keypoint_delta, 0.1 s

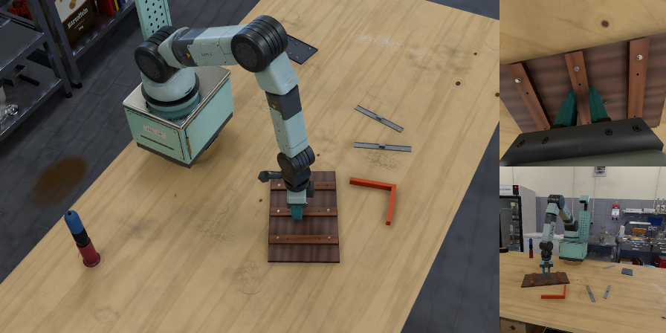R 42 1441 1036, 0 100 0, 5 0 100, 25. Camera 1465, -5 77 64, 100 6 0

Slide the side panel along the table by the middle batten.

R500499500500499505500499495
